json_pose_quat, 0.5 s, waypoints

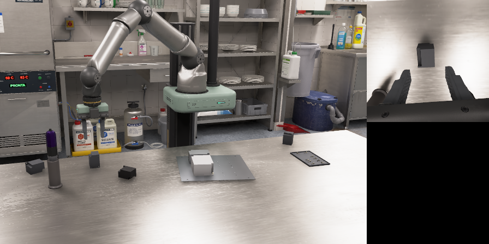R 360 -508 128, 3 0 -100, -7 100 -1, 52. Base. Camera 1760 -615 595, -91 30 -29, 31 95 2
{"arm": {"position": [0.360, -0.508, 0.128], "rotation": [0.014, -0.033, 0.999, -0.003], "gripper": 0.052}, "base": [0.000, 0.000, 0.000]}

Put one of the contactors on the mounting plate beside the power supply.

{"arm": {"position": [0.350, -0.512, 0.069], "rotation": [0.291, -0.015, 0.957, 0.007]}}
